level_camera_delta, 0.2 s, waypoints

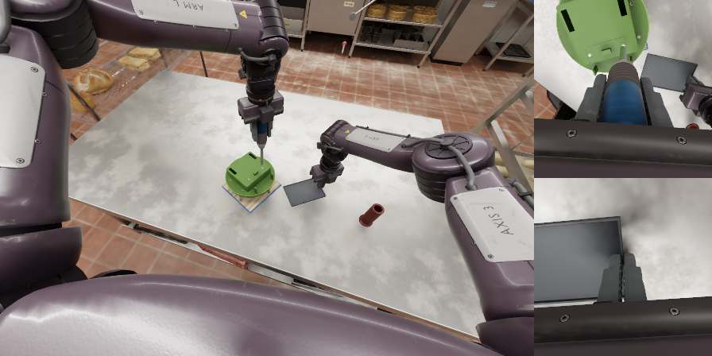R 219 679 436, 0 100 0, 95 0 31, 3. L -16 411 442, 0 100 0, 90 0 43, 34. Base. Head 10 55. Camera 695, 0 82 57, 100 0 0

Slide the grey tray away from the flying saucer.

R520499497500500499497 L501499500500500500466 B500500500 E499500
